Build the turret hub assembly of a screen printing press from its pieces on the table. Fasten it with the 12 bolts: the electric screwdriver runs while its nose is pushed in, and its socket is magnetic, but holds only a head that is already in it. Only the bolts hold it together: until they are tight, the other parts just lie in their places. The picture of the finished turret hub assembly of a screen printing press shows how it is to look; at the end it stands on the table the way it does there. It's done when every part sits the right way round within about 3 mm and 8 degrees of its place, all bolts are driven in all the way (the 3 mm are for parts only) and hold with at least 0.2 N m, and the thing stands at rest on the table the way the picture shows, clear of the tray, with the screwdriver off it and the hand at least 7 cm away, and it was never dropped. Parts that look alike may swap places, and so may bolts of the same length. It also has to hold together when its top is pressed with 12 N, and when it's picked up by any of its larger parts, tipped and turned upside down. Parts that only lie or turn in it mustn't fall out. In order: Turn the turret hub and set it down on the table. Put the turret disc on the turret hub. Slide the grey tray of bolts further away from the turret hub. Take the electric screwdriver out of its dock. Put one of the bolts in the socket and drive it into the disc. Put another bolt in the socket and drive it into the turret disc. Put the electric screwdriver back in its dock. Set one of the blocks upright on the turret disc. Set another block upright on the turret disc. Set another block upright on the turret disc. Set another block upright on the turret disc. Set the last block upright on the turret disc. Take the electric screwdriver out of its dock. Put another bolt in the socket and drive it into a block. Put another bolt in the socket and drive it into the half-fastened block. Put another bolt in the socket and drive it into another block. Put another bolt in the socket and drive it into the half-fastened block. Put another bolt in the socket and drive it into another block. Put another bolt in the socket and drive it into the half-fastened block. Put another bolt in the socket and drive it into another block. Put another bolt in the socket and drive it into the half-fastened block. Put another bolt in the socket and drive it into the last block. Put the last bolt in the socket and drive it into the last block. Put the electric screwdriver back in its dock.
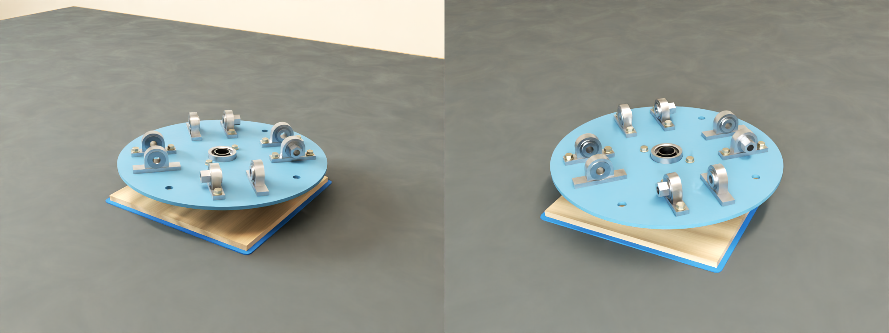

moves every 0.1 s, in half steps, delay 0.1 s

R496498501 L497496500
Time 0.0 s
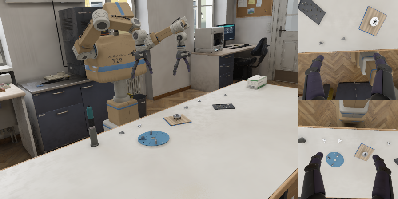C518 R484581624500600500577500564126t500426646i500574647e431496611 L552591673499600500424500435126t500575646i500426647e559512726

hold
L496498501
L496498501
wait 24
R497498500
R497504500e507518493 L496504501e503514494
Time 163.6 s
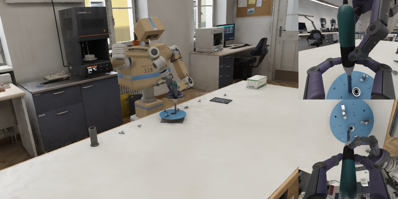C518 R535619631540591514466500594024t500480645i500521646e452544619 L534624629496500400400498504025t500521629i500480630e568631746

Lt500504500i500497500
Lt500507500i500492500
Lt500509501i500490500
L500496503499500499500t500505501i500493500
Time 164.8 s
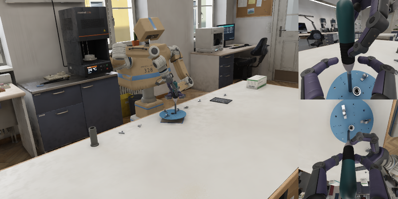C518 R535618631539591515466500594024t500480645i500521646e453543620 L534625629496500400400499504044t500530630i500469631e568631746

Ri500459476 L500498503
hold
R499496501
hold
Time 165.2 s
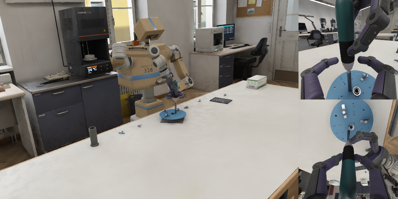C518 R535617631540591515466500594024t500480645i500521646e453543620 L534625629496500400400499504044t500530630i500469631e568631746

hold
hold
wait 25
L500496508
L500498530
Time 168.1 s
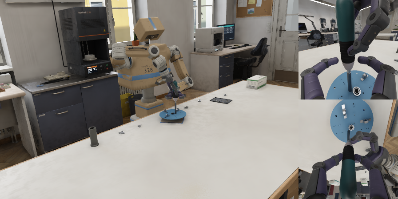C518 R535617631540591515466500594024t500480645i500521646e452543620 L534625629496500400400499504044t500530630i500469631e568631746

L505500553501500499500t500491500i500507500
L520500572502500493500t500487500i500512500
L539500578501500483500t500488500i500512500
L565498573503502470500t500492500i500513500e578482564
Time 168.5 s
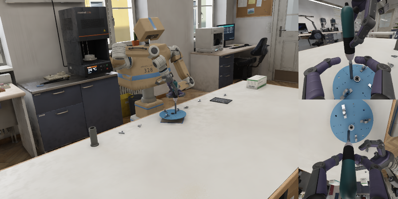C518 R535617631540591515466500594024t500480645i500521646e452543620 L537626641496501400400503504027t500520630i500477631e572633754

L584496567504502463500t500495500i500506500
L590496561504502461500t500495500i500506500e591452563
L590498559507502461500t500503499i500505498
L590500559511502465500t500497496i500515493
